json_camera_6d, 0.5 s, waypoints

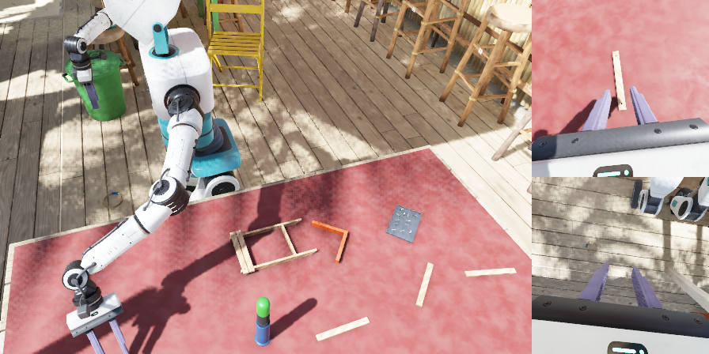R -720 -317 1707, -2 70 72, 31 68 -66, 49. L -403 486 1089, 29 92 25, -85 37 -38, 41. Base. Camera 1186, 1 -69 -72
{"right": {"position": [-0.720, -0.317, 1.707], "rotation": [0.950, -0.214, 0.230, 0.313, 0.684, -0.659], "gripper": 0.049}, "left": {"position": [-0.403, 0.486, 1.089], "rotation": [0.445, 0.105, -0.890, -0.847, 0.373, -0.379], "gripper": 0.041}, "base": [0.000, 0.000, 0.000]}

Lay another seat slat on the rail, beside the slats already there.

{"right": {"position": [-0.720, -0.318, 1.707], "rotation": [0.950, -0.214, 0.229, 0.313, 0.684, -0.659], "gripper": 0.049}, "left": {"position": [-0.402, 0.512, 1.117], "rotation": [0.443, 0.105, -0.890, -0.848, 0.372, -0.378], "gripper": 0.041}, "base": [0.000, 0.000, 0.000]}
